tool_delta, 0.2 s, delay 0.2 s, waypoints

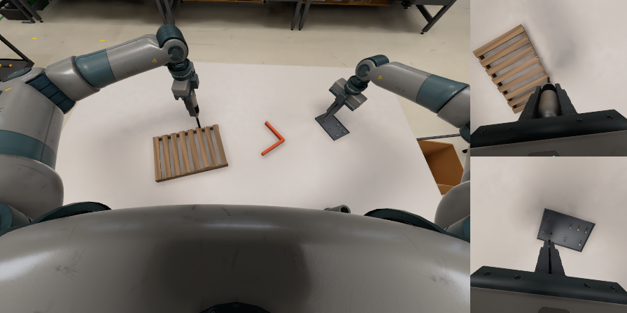R 430 654 508, -10 100 0, 58 6 -82, 2. L -169 549 465, 0 100 0, 6 0 100, 36. Base. Camera 710, 0 91 42, 100 0 0

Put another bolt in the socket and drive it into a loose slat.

R403439507521483441502 L500500504500500501465 B500501500
